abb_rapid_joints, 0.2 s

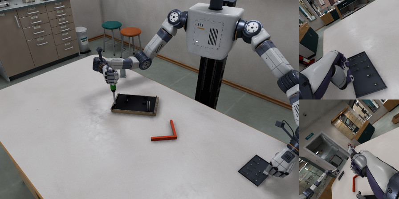R joints 29 26 13 71 107 -86 15, 582 -283 258, -23 97 1, 97 23 4, 0, tips 54 100 78, 23 34 62, 5 31 67, -11 34 72, -28 43 76. L joints 44 51 -34 48 92 -60 -37, 624 491 38, -7 -23 -97, -96 28 0, 1, tips 17 -35 107, 19 -59 107, 6 -43 74, -10 -40 66, -21 -39 59. Torso joints 681. Base. Camera 1403 373 856, -69 -41 -59, -51 86 0
T_ROB_R: MoveAbsJ [29.0,26.4,13.4,71.2,106.8,-86.5,15.0], vmax, fine, tool0;
T_ROB_R: g_MoveTo 0.0;
T_ROB_R: Set_thumb [54.1,100.4,77.8];
T_ROB_R: Set_index [22.8,33.8,62.2];
T_ROB_R: Set_middle [5.4,30.7,66.7];
T_ROB_R: Set_ring [-10.8,33.9,72.2];
T_ROB_R: Set_little [-28.4,43.1,75.8];
T_ROB_L: MoveAbsJ [44.0,50.5,-34.2,47.7,92.2,-59.6,-37.3], vmax, fine, tool0;
T_ROB_L: g_MoveTo 1.2;
T_ROB_L: Set_thumb [17.3,-35.0,106.7];
T_ROB_L: Set_index [18.6,-59.0,107.5];
T_ROB_L: Set_middle [6.2,-43.5,74.4];
T_ROB_L: Set_ring [-9.7,-40.2,66.2];
T_ROB_L: Set_little [-21.1,-39.3,59.1];
Set_torso [680.8];
Set_base [0.0,0.0,0.0];

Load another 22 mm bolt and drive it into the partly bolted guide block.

T_ROB_R: MoveAbsJ [29.1,26.5,13.4,71.6,106.8,-86.4,15.3], vmax, fine, tool0;
T_ROB_R: Set_index [22.4,35.3,61.0];
T_ROB_R: Set_middle [5.5,32.8,62.6];
T_ROB_R: Set_ring [-10.9,35.3,69.6];
T_ROB_R: Set_little [-28.5,43.4,74.7];
T_ROB_L: MoveAbsJ [43.9,50.5,-34.2,47.7,92.2,-59.6,-37.4], vmax, fine, tool0;
T_ROB_L: g_MoveTo 0.7;
T_ROB_L: Set_index [18.6,-59.1,107.5];
T_ROB_L: Set_middle [6.2,-43.5,74.5];
T_ROB_L: Set_ring [-9.8,-40.2,66.3];
T_ROB_L: Set_little [-21.0,-39.1,59.3];
Set_base [0.0,-0.2,0.0];
